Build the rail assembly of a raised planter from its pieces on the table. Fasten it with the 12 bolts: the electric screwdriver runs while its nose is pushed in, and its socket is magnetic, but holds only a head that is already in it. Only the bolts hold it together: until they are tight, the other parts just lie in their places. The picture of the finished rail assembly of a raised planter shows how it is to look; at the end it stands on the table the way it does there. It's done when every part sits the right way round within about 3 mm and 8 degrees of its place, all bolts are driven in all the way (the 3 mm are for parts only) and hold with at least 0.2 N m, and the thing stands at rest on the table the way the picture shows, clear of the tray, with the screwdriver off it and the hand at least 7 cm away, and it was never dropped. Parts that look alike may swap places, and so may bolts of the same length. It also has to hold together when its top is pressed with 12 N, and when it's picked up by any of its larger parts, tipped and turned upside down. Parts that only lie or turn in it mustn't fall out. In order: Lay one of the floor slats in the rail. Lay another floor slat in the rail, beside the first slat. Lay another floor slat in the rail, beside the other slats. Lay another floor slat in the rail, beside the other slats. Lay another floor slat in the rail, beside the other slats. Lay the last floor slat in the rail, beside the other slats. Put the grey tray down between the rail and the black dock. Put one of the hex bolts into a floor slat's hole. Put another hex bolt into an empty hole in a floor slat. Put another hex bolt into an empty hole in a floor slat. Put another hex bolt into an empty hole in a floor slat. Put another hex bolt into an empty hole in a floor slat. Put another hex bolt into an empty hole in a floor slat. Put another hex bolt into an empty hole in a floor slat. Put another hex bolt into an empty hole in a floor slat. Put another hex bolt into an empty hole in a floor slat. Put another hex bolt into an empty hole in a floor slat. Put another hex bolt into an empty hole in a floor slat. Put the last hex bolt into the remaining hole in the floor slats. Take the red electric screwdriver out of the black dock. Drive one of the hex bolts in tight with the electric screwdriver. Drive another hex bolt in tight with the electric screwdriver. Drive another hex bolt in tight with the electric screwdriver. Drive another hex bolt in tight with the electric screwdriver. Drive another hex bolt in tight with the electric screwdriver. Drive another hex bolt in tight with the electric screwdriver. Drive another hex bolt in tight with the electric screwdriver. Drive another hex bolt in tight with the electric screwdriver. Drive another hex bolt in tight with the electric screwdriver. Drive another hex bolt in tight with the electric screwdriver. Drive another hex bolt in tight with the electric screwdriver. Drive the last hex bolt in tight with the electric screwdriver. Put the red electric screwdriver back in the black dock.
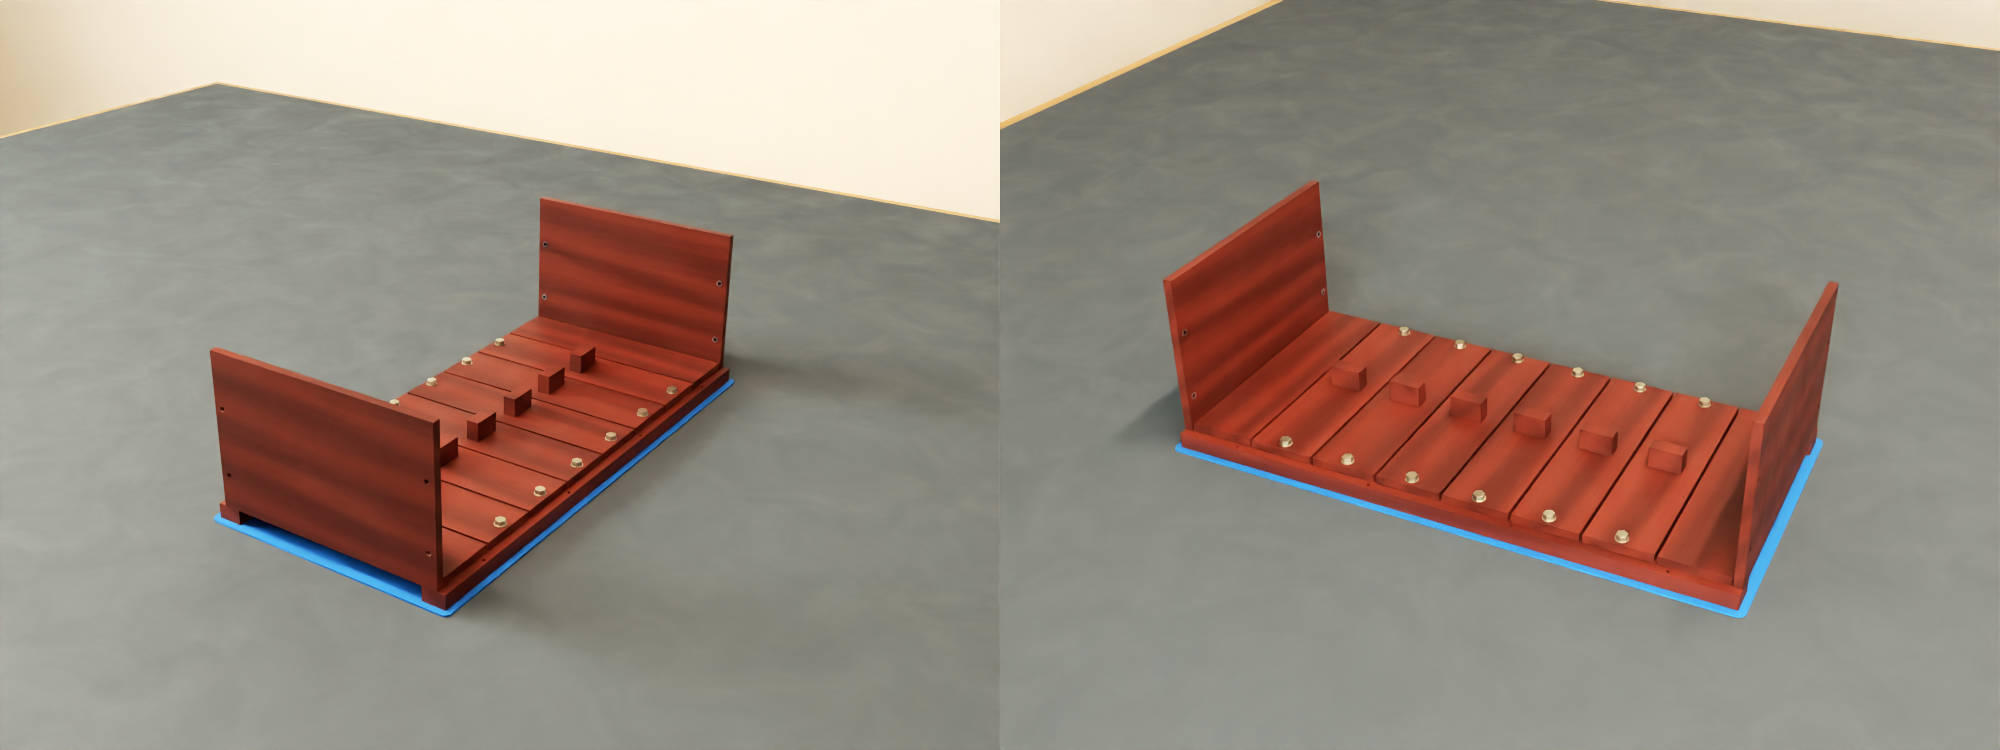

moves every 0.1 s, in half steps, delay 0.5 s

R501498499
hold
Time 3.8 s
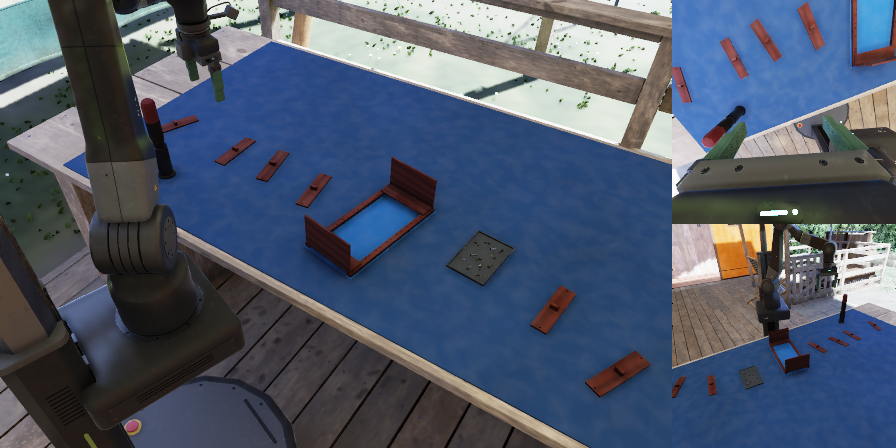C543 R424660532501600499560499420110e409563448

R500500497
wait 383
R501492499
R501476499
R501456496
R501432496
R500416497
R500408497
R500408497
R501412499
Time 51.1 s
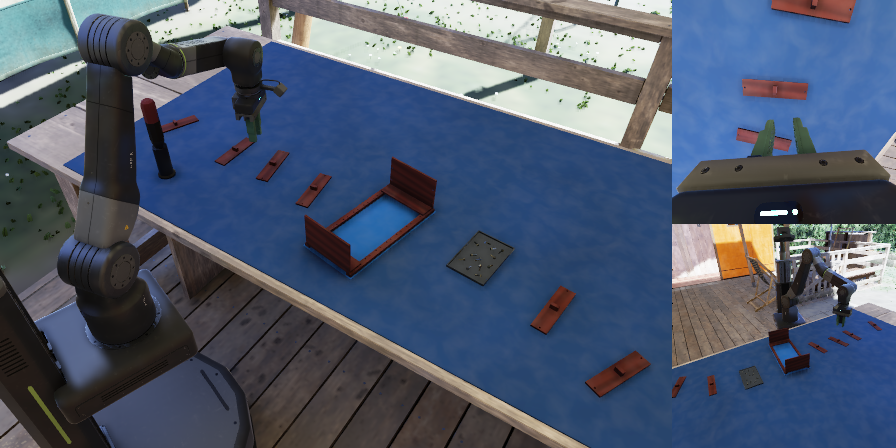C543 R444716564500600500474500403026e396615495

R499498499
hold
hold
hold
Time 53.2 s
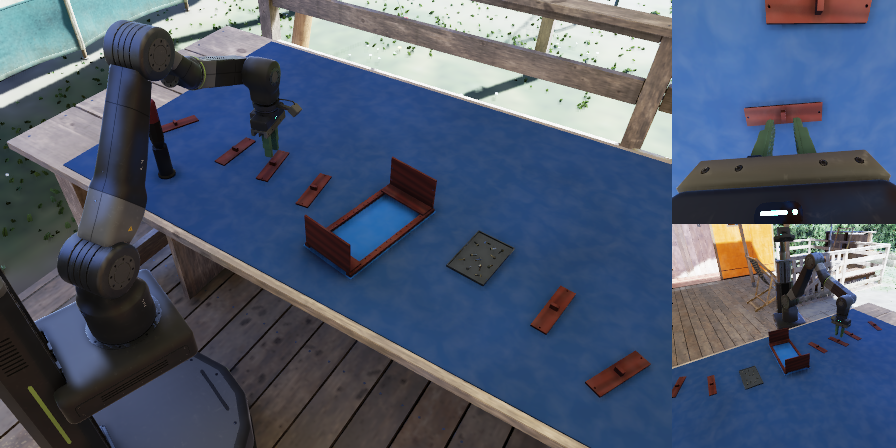C543 R452728565501600499462499407026e403622503

R499520499
R499512499
hold
hold
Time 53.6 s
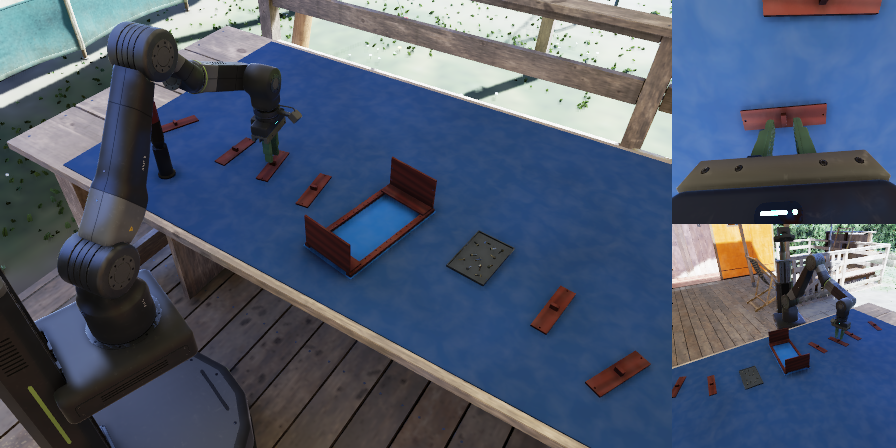C543 R452733566500600500461500408026e404623504

R500498497500502500474
hold
R501498499500500500500
hold
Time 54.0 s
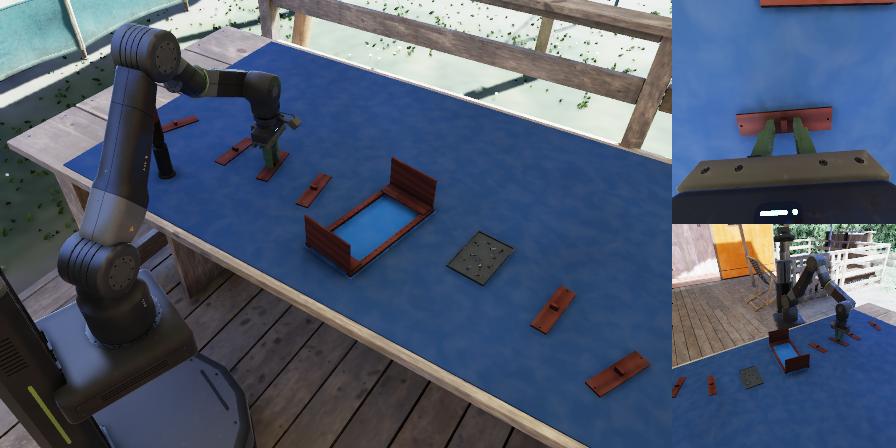C543 R452738566500600500462500408026e404625506

hold
hold
hold
hold
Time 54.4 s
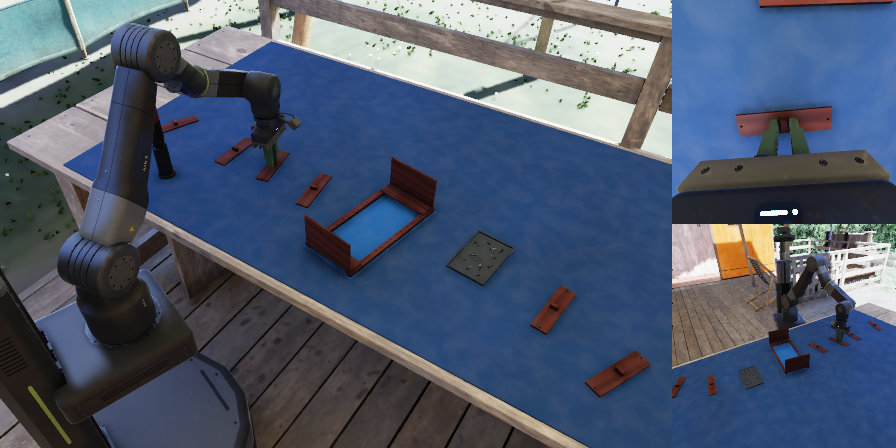C543 R452738566500600500461500408007e404625506

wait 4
R500496497
R507482490
R516468480
R536464462
R555468445
R569476430
R573480426
R573486426
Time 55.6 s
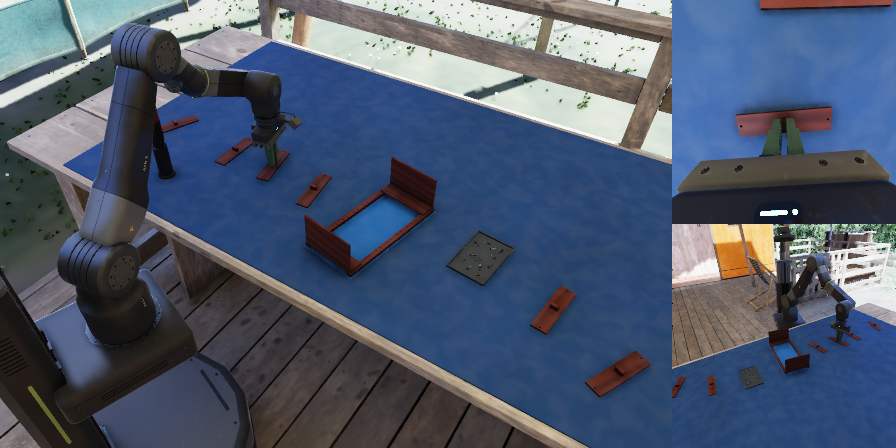C543 R452736565501600500461500408007e405625505

R575488427
R575486427
R572486428
R572486428
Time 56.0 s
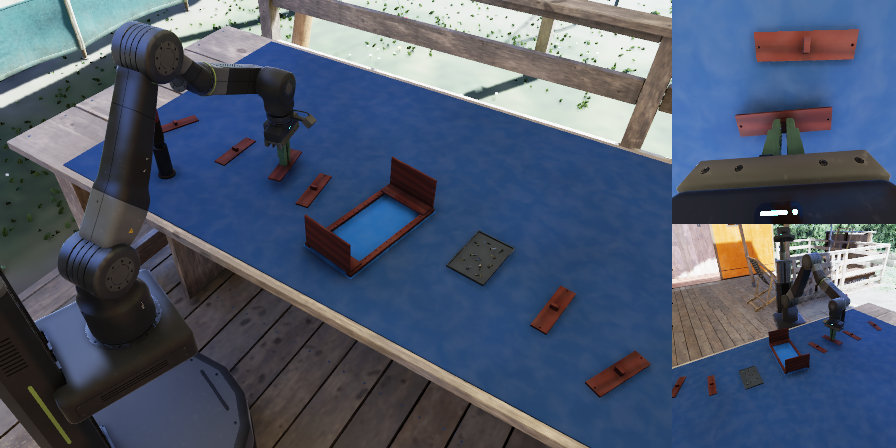C543 R463730555500600500461500408007e409621498

R572486428
R573488426
R573488426
R572488428
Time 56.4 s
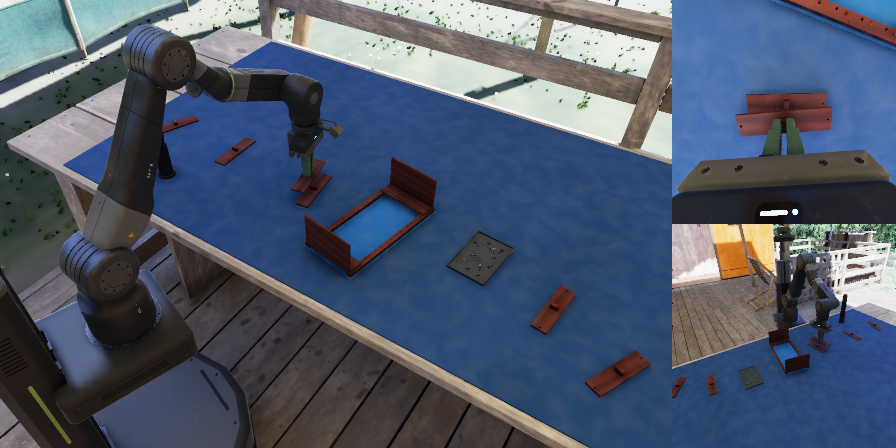C543 R480727539500600500461500408007e416620491

R570488429
R568488432
R562490438
R550492454
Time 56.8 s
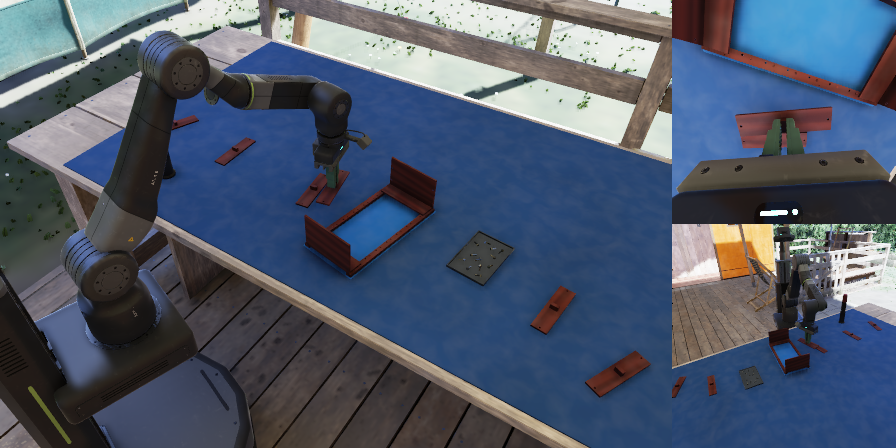C543 R496724523500600500461500408007e424621485

R532496470
R514498486
hold
hold
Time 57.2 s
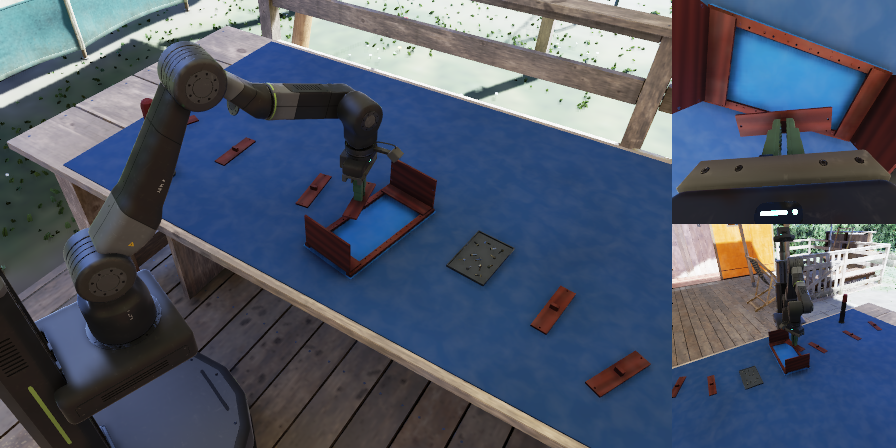C543 R512722507500600500461500408007e432624479

hold
hold
hold
hold
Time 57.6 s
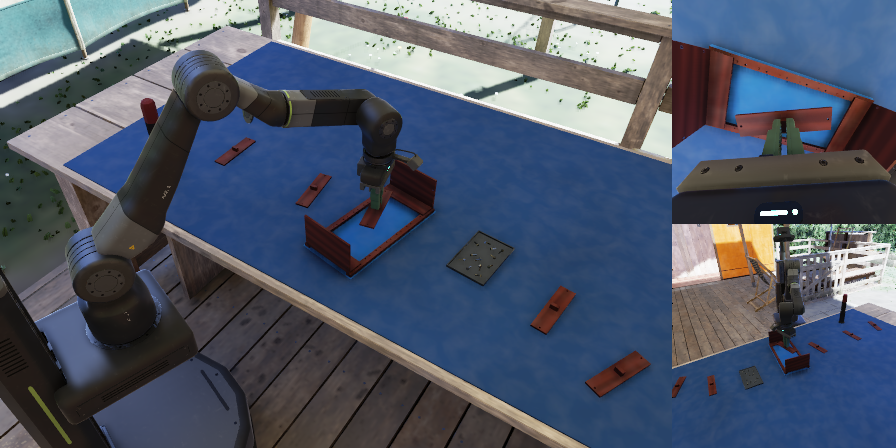C543 R520721500500600500461500408007e437627477

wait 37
R499498499500502500500
R496498496500510500500
R493498493500520500500
R487498490500532500500
R484498488500542500500
R483500486500548500500
R481502485500550500500
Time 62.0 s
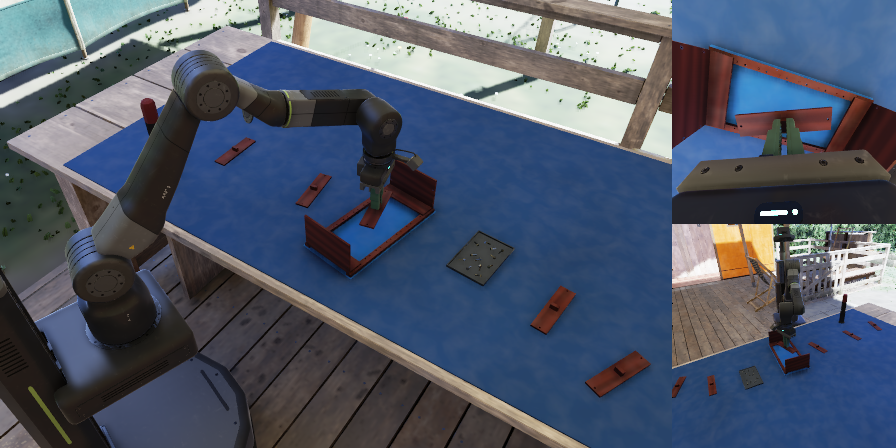C543 R519721500500600500460500408007e437627477

R481502485500550500500
R483500483500550500500
R481502485499550501500
R483502486499550501500
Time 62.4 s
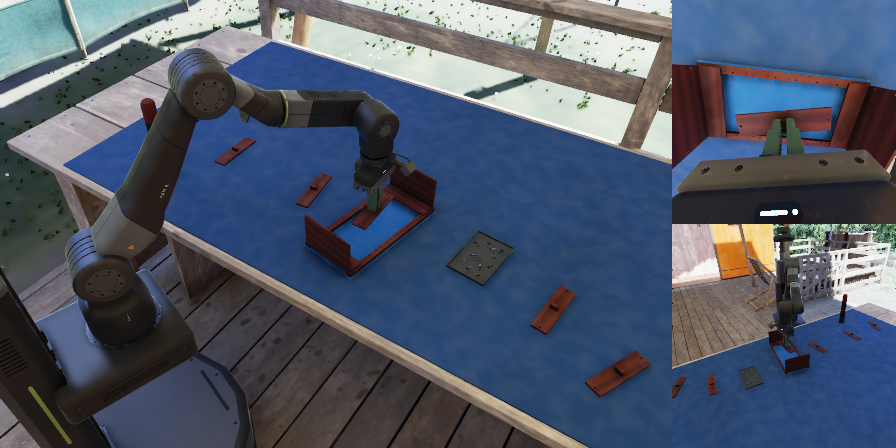C543 R517721498500600500441500420007e436625475

R481500488500550500500
R481500485500550500500
R480500484500550500500
R481502485500550500500
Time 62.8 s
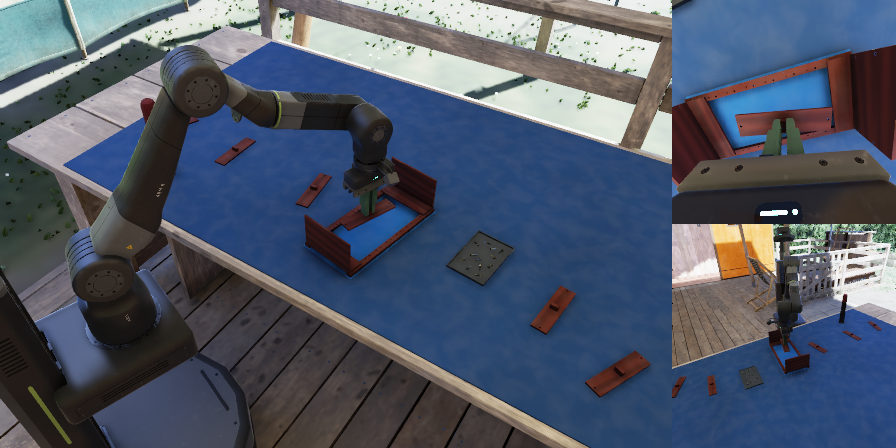C543 R514722495500600500415500448007e433623473

R480502486500548500500
R483502486500548500500
R483500486499550501500
R481500485499550501500
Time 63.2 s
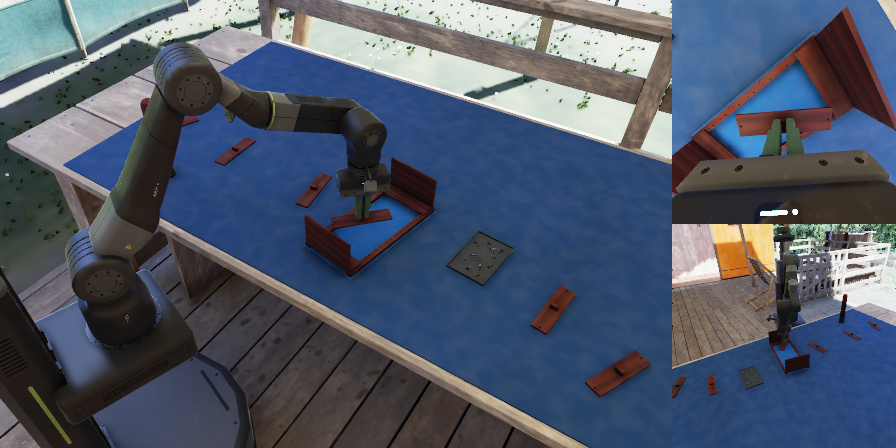C543 R510723492500600500401499483007e431621472

R481502485499550499500
R483506486499548499500
R484518488500544500500
R486528489500538500500
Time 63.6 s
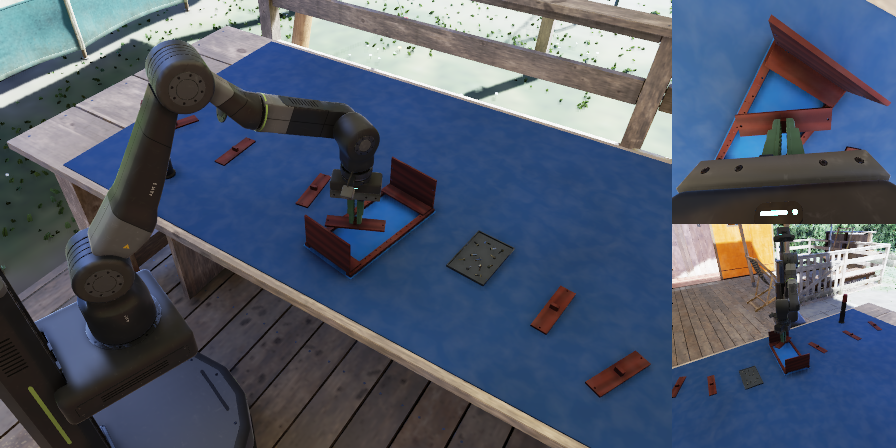C543 R506723489500600500402500521007e428619470

R490534493500524500500
R493534496500512500500
R497520497
hold
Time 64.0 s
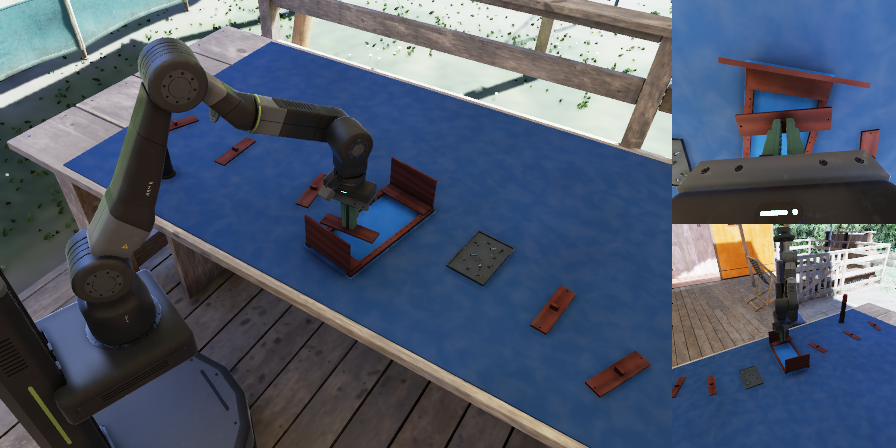C543 R503724486500600499417500556007e426617469

R497498500
hold
hold
hold
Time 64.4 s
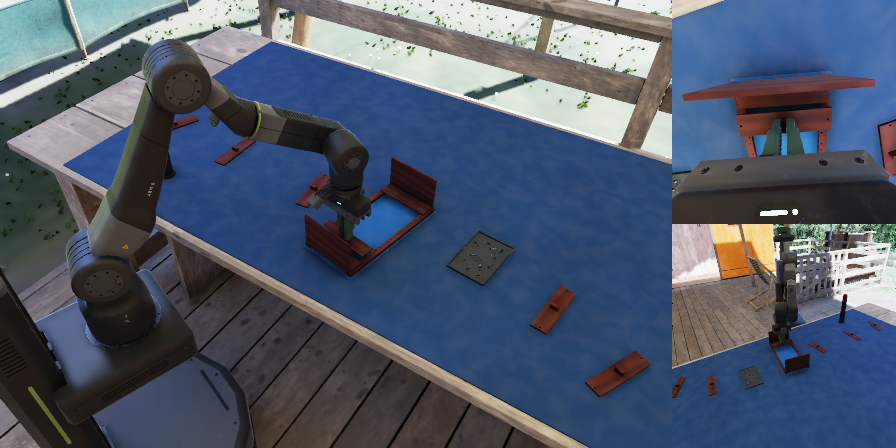C543 R501731484499600499430500571007e428618469

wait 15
R499502499
R499508499
R499510499
R499508499
R499508499
R499508499
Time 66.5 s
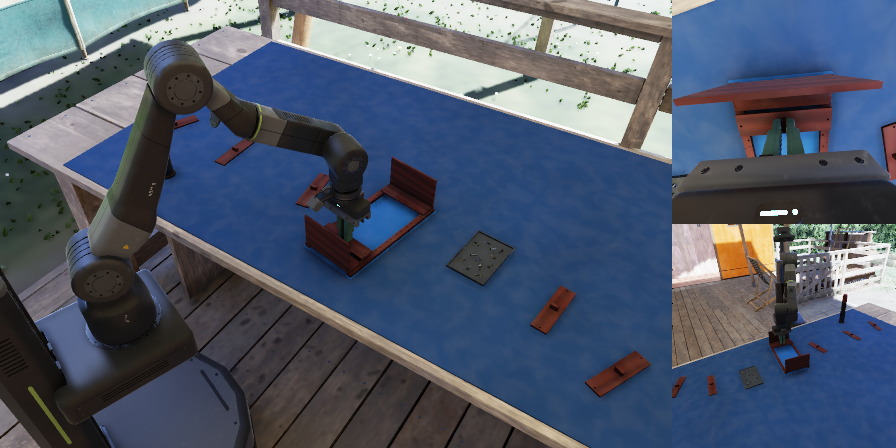C543 R501732484500600500430500571007e428618469

hold
hold
hold
hold
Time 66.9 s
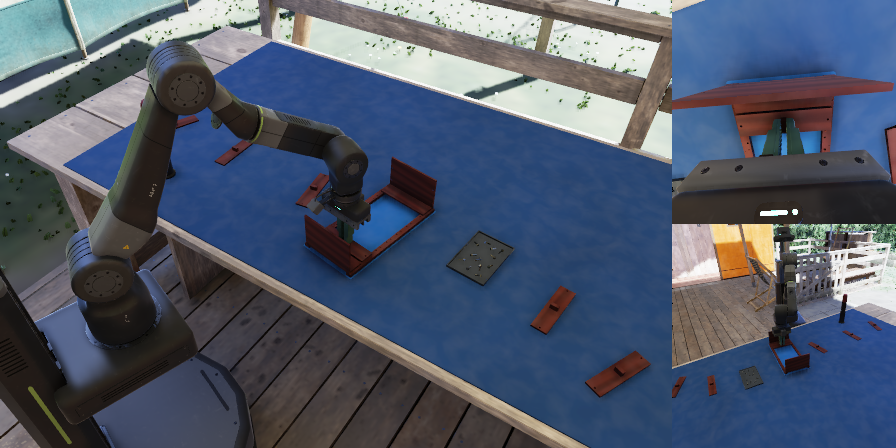C543 R501734484499600500430500571007e429619469

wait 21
R499502499500500500519
hold
hold
hold
hold
hold
R499496501
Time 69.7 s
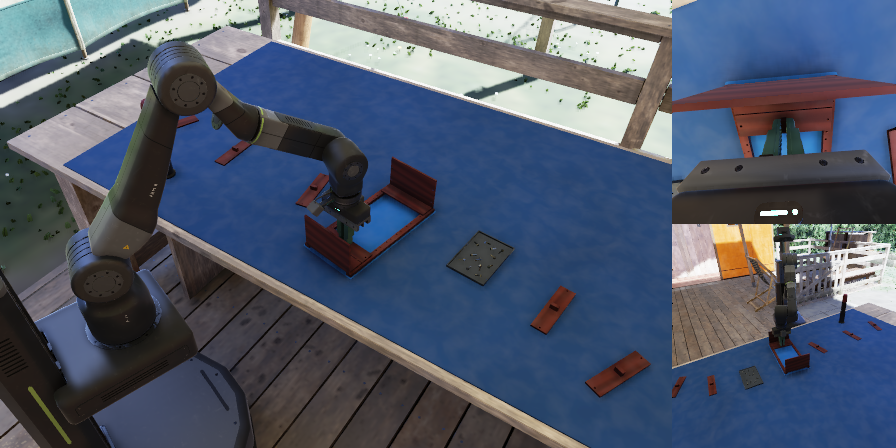C543 R501735484500600500430500571007e430619469

R497480506500496500500
R495464511500490500500
R489460523500476500500
R485468536500462500500
R483480544500454500500
R481488549500452500500
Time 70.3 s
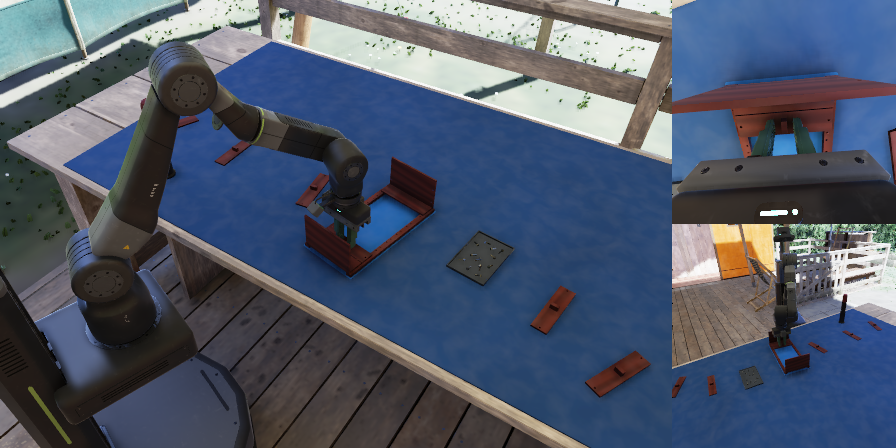C543 R501735484499600500429500571026e429619469

R481492549501452499500
R480494547501452499500
R480494547500452500500
R480492547500450500500
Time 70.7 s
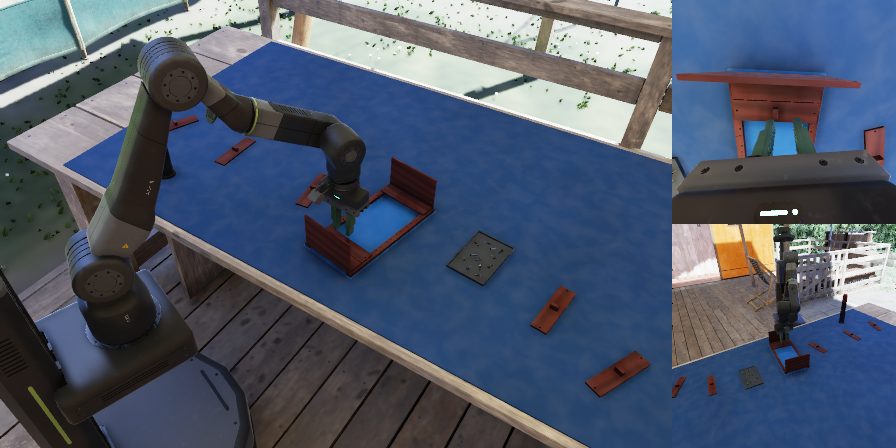C543 R499728489499600499418500558026e425617470

R481492546500450500500
R481494546500452500500
R481494549500452500500
R481494549503452500500
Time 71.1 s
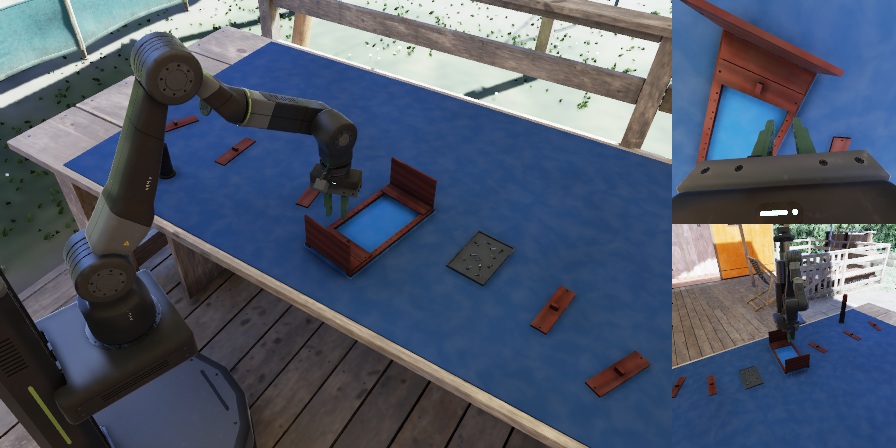C543 R495726499500600499403500525026e422616474

R483492547503452500500
R481494546500452500500
R481494546500452500500
R480494547500452500500
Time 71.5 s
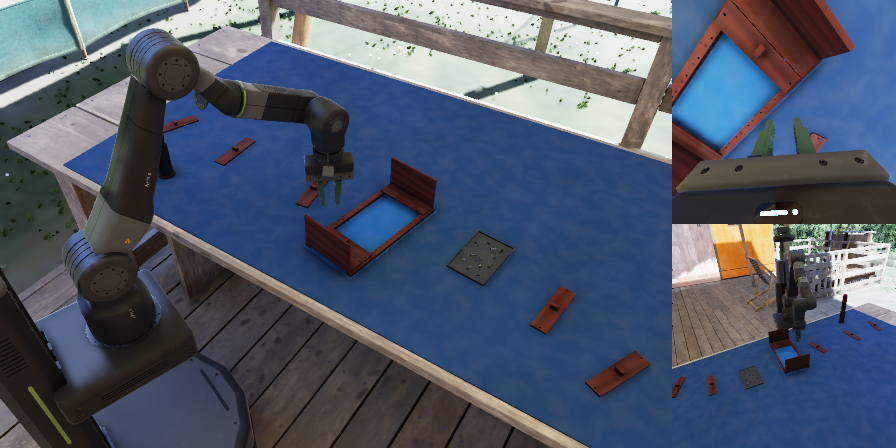C543 R491725510500600499401500487026e420617478

R481494546500452500500
R483496544500452500500
R484502543501456499500
R485508539500460500500
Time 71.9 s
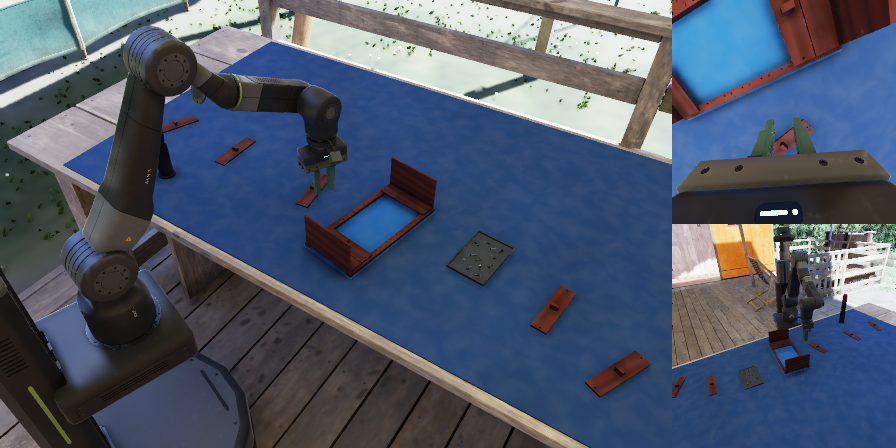C543 R488724520500600499412500452026e418617482

R488516527500470500500
R493522516501482501500
R497514506
R499504501
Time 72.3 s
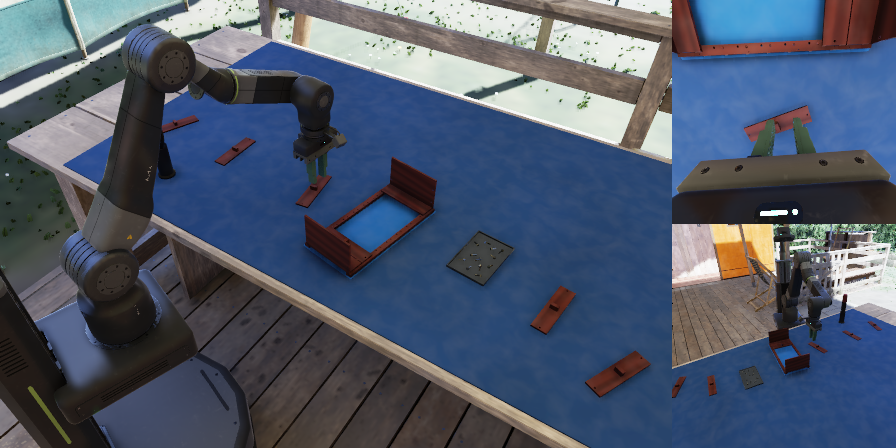C543 R484723531501600499436499424026e416618487

hold
hold
hold
hold
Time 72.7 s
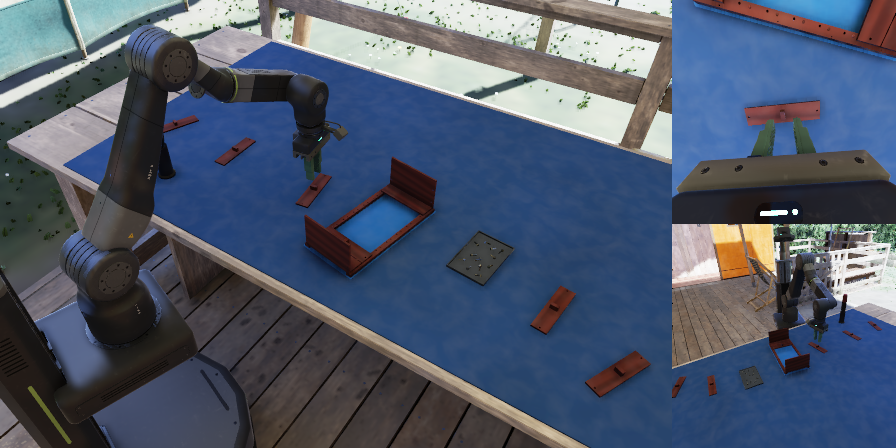C543 R481727537500600499455499411026e417620491

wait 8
R499502499
R499514499
R499528501500500497500
R499536501
R499536499
R499530499
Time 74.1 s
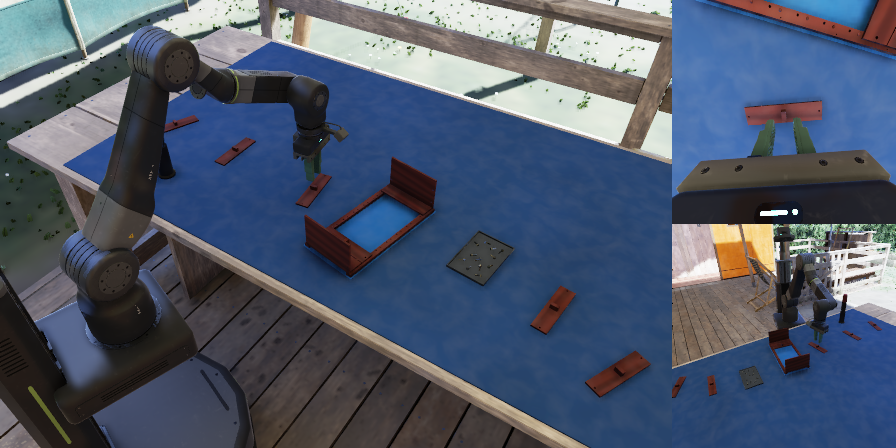C543 R481727538500600499455500411026e417621491

R499522499
hold
hold
R499498499500500500474
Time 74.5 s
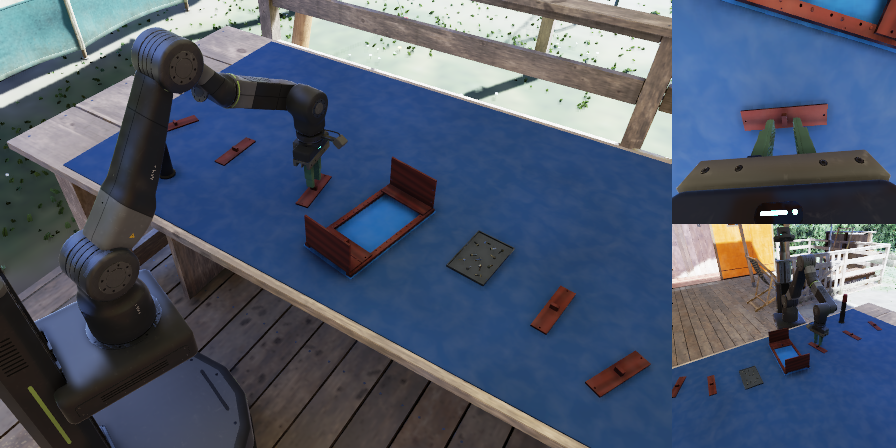C543 R481734538501600499455500411026e418622493

hold
hold
hold
hold
